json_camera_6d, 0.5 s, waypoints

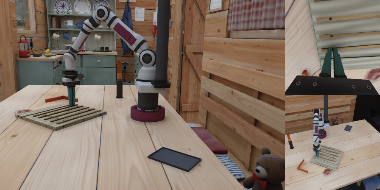R -375 43 1384, -3 97 22, -69 14 -71, 5. Camera 1149, 2 -98 -22
{"arm": {"position": [-0.375, 0.043, 1.384], "rotation": [0.724, 0.172, -0.668, -0.689, 0.145, -0.710], "gripper": 0.005}}

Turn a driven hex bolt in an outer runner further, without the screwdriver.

{"arm": {"position": [-0.375, 0.043, 1.384], "rotation": [0.725, 0.172, -0.667, -0.689, 0.142, -0.711], "gripper": 0.020}}
